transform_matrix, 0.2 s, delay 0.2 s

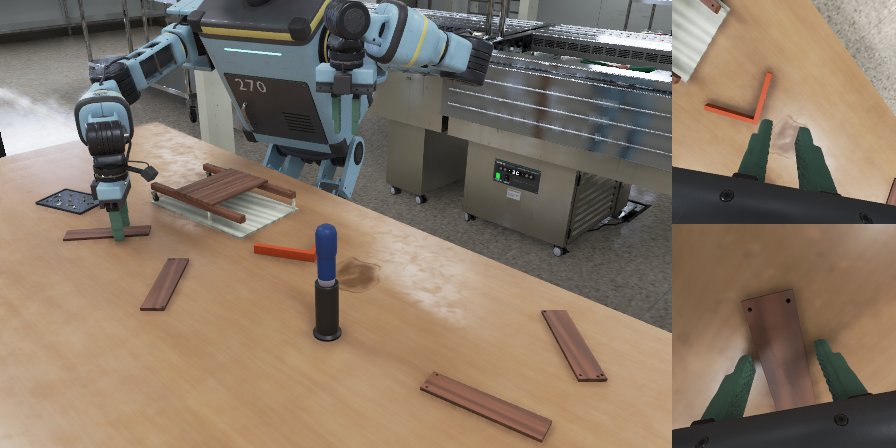R 631 -65 13, 0 0 -100, 82 57 0, 60. L 437 392 251, 0 0 -100, -25 97 0, 24. Base. Camera 1501 903 619, -80 -40 -44, -45 89 0
right matrix: -0.567 0.824 -0.004 0.631 0.824 0.567 -0.002 -0.065 0.001 -0.004 -1.000 0.013; gripper: 0.060
left matrix: -0.969 -0.248 -0.004 0.437 -0.248 0.969 -0.003 0.392 0.004 -0.002 -1.000 0.251; gripper: 0.024
base: 0.000 0.000 0.000

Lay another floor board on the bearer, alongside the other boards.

right matrix: -0.567 0.824 -0.004 0.630 0.824 0.567 -0.001 -0.065 0.001 -0.004 -1.000 0.015; gripper: 0.052
